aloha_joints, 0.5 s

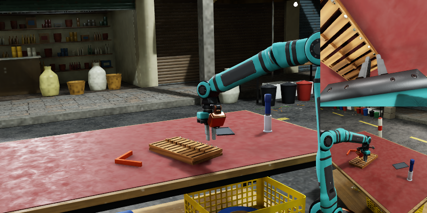R joints -12 0 114 2 70 -155, 600 127 72, -7 3 -100, -24 -97 -1, 18. Base. Camera -666 1140 532, 85 -50 -19, -52 -85 -5
[-0.218, -0.003, 1.984, 0.036, 1.213, -2.699, 0.16, 0.000, 0.000, 0.000]

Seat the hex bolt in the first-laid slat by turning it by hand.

[-0.242, -0.072, 2.088, -0.004, 1.116, -2.839, 0.16, 0.000, 0.000, 0.000]
